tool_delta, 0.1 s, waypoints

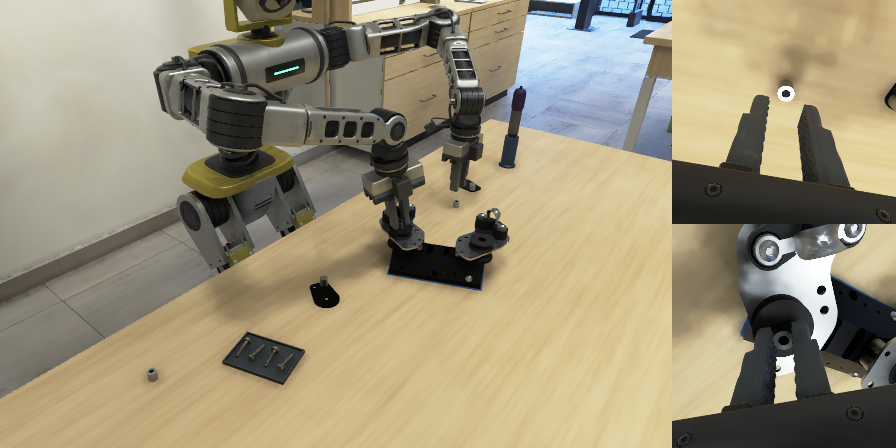R 129 534 911, 19 98 8, 90 -21 39, 14. L 300 573 1153, 0 100 0, 65 0 76, 24. Base. Camera 638, 0 51 86, 100 0 0

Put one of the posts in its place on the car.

R500500501505500500486 L500500500500500498500 B500500500
